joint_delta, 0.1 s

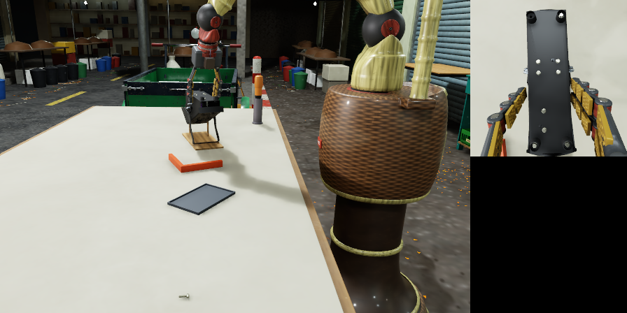R joints -3 23 20 102 -36 33 -79, 610 -63 171, 13 -32 -94, -93 -37 0, 76. Torso joints 236. Base. Camera 455 1289 400, 3 -95 -31, -100 -3 1

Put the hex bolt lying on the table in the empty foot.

R500500500500500500500510 B500500500
